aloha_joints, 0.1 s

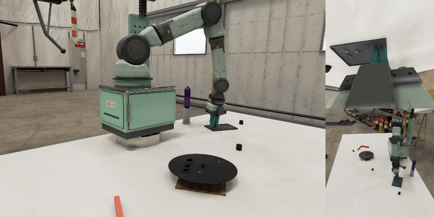R joints -70 58 4 109 31 15 62, 89 406 779, -18 7 -98, -35 -94 0, 6. Camera 806 -572 1091, -74 65 -19, 66 75 2
[-1.214, 1.006, 0.074, 1.908, 0.541, 0.260, 1.083, 0.07]

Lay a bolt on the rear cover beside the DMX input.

[-1.180, 0.985, 0.085, 1.920, 0.541, 0.271, 1.071, 0.00]
